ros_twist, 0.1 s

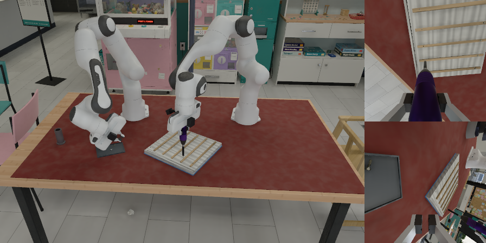R 455 -345 94, -31 67 -67, -32 59 74, 9. L 530 -9 204, -3 -3 -100, -81 59 1, 35. Camera 1731 66 973, -86 -6 -51, -7 100 0

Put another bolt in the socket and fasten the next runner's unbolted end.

right_twist: {linear: {x: -0.012, y: -0.032, z: -0.020}, angular: {x: -0.04, y: -0.96, z: 0.92}}
right_gripper: {position: 0.010}
left_twist: {linear: {x: 0.005, y: 0.001, z: -0.013}, angular: {x: 0.00, y: 0.00, z: 0.00}}
left_gripper: {position: 0.026}
